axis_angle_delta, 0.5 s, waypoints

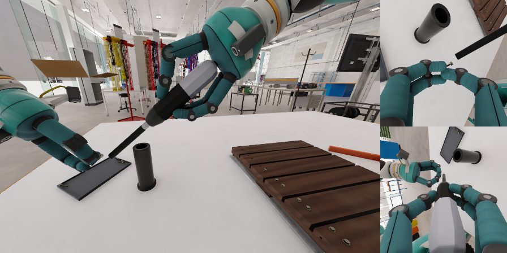R 400 6 227, 2 76 -65, 14 -65 -75, 19, tips 0 -18 144, 12 17 146, -12 19 146. L 396 146 118, 0 -64 -77, -59 -62 52, 0, tips 0 4 129, 12 -4 130, -12 -2 130. Base. Head -4 20. Camera 197 -7 256, 94 -7 -34, -8 -100 0

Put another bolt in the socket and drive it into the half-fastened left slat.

right position: 0.0 0.7 0.5; rotation: -0.90 -0.08 -0.43 0.9; gripper: 0.4; thumb: 0.0 2.8 -1.4; index: 0.0 -2.1 -1.0; middle: 0.0 -2.3 -1.0
left position: 0.0 0.0 0.0; thumb: 0.0 -0.5 -0.4; index: 0.0 0.5 -0.3; middle: 0.0 0.4 -0.2
base: 0.0 0.0 0.0
head: 0.1 0.0
